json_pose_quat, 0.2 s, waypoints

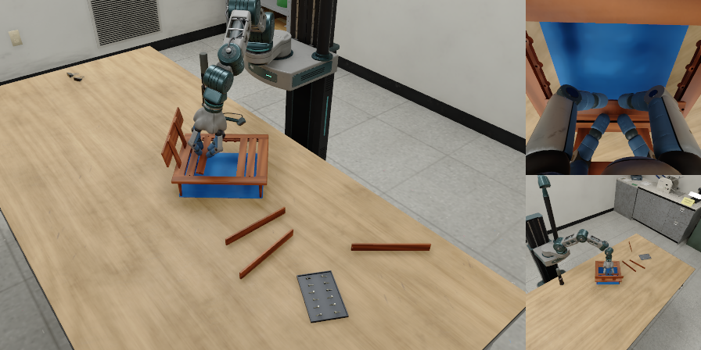R 649 312 858, 18 -14 -97, 98 8 17, 28, tips 0 -25 154, 23 0 154, 0 22 154, -21 0 153. Base. Camera 1351 1422 1746, -52 -60 -61, -76 65 0
{"arm": {"position": [0.649, 0.312, 0.858], "rotation": [0.115, 0.679, 0.725, 0.009], "gripper": 0.028, "thumb": [0.000, -0.025, 0.154], "index": [0.023, 0.000, 0.154], "middle": [0.000, 0.022, 0.154], "ring": [-0.021, 0.000, 0.153]}, "base": [0.000, 0.000, 0.000]}

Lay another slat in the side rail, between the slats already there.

{"arm": {"position": [0.649, 0.313, 0.855], "rotation": [0.114, 0.680, 0.725, 0.013], "gripper": 0.013, "thumb": [0.000, -0.024, 0.154], "index": [0.019, 0.000, 0.152], "middle": [0.000, 0.019, 0.152], "ring": [-0.018, 0.000, 0.152]}}
